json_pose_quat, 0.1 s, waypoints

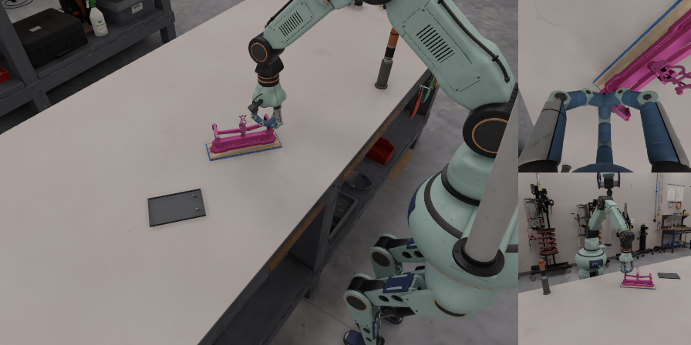R 507 36 82, -8 2 -100, 92 -39 -8, 0, tips 0 -6 132, 5 2 132, -5 3 131. Base. Camera -11 782 836, 41 -55 -73, -80 -60 -1
{"arm": {"position": [0.507, 0.036, 0.082], "rotation": [0.030, -0.834, -0.550, 0.027], "gripper": 0.000, "thumb": [0.000, -0.006, 0.132], "index": [0.005, 0.002, 0.132], "middle": [-0.005, 0.003, 0.131]}, "base": [0.000, 0.000, 0.000]}

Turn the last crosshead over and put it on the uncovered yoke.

{"arm": {"position": [0.507, 0.036, 0.081], "rotation": [0.029, -0.834, -0.550, 0.024], "thumb": [0.000, -0.003, 0.130], "index": [0.001, 0.001, 0.129], "middle": [-0.002, 0.001, 0.129]}}
